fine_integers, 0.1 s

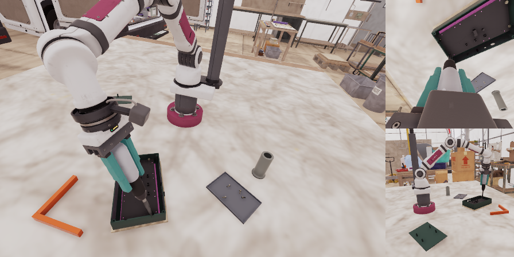R 496 10 931, 4 30 -95, -99 14 1, 34. Camera 697 155 1258, -78 -12 -62, -23 97 10
49568,974,93137,-19027,21863,2999,3399

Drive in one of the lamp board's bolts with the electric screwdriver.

49591,937,93250,-19036,21870,3008,0
